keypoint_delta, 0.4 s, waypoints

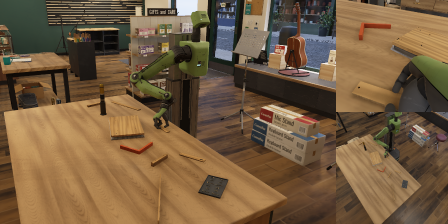R -25 750 1733, 25 90 -37, -84 1 -54, 12, tips 17 27 107, 17 64 108, 6 45 63, -10 43 55. Base. Camera 750, 0 34 94, 100 -1 0

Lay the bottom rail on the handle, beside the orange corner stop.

R505449502483495477505492489t500506497i501492496m500500500r500500500 B500500500
